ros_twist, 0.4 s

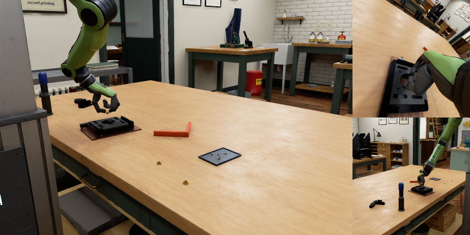R 112 -474 66, 0 -2 -100, -51 -86 2, 2, tips 18 35 106, 18 60 108, 7 44 68, -10 41 60. Base. Camera -868 142 389, 67 -69 -29, -72 -70 -1

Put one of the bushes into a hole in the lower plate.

twist: {linear: {x: -0.086, y: -0.080, z: -0.053}, angular: {x: 0.05, y: 0.00, z: 0.26}}
gripper: {position: 0.000}
thumb: {thumb_x: 0.000, thumb_y: 0.000, thumb_z: 0.000}
index: {index_x: 0.000, index_y: 0.000, index_z: 0.000}
middle: {middle_x: 0.000, middle_y: 0.000, middle_z: 0.000}
ring: {ring_x: 0.000, ring_y: 0.000, ring_z: 0.000}
cmd_vel: {linear: {x: 0.000, y: 0.000}, angular: {z: 0.000}}
